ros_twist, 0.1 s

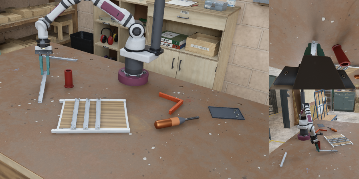R 323 -345 57, 19 17 -97, -64 77 1, 19. Camera 1260 738 690, -77 -44 -46, -52 85 6

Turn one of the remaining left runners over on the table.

twist: {linear: {x: -0.004, y: -0.002, z: -0.054}, angular: {x: -0.14, y: 0.22, z: 0.00}}
gripper: {position: 0.018}
